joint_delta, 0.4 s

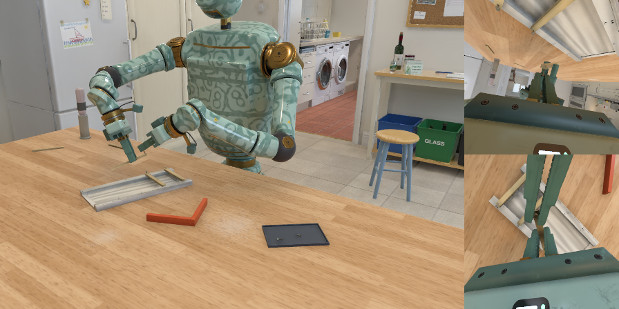R joints 85 22 -79 80 119 -89 127, 545 -28 854, -11 41 -91, 75 63 20, 11. L joints 45 22 -37 106 90 -80 -5, 520 -2 889, 21 -80 -56, 97 26 -1, 6. Torso joints 248. Base. Camera 1313 918 1286, -76 -56 -33, -59 80 1

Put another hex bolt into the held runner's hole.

R500500501500502499499489 L499502500504499500502494
